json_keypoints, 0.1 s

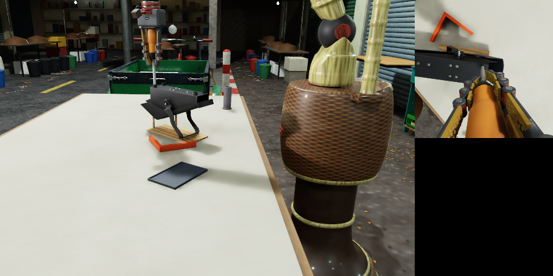R 694 17 272, -1 -2 -100, 91 -42 0, 25. Base. Camera 454 1289 400, 3 -95 -31, -100 -3 1
{"arm": {"points": [695.8, 19.2, 392.3, 673.8, 26.3, 272.4, 714.4, 7.5, 272.2]}, "base": [0.0, 0.0, 0.000]}

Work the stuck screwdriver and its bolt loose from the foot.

{"arm": {"points": [696.7, 19.2, 391.7, 681.9, 22.4, 272.0, 706.0, 11.3, 271.6]}, "base": [-0.1, 0.0, 0.000]}
